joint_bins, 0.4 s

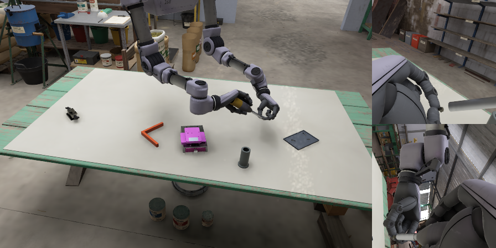R joints 10 -5 83 80 -67 -127, 538 0 214, 67 55 -49, -25 80 55, 24, tips 14 25 124, 22 64 125, 5 64 125, -12 59 122, -31 59 109. L joints 12 -5 73 50 -34 -6, 591 82 139, 25 -74 -62, -97 -18 -17, 0, tips 16 -40 108, 21 -50 109, 5 -45 65, -12 -42 57, -28 -39 52. Torso joints 605. Base. Camera 1112 -853 827, -61 54 -58, 65 76 1

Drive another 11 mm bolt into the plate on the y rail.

128 128 128 128 128 128 25 128 128 128 128 128 128 128 128 128 128 128 128 128 128 128 128 128 128 128 128 128 0 128 128 128 128 128 128 128 128 128 128 128 128 128 128 128 128 117 116 158
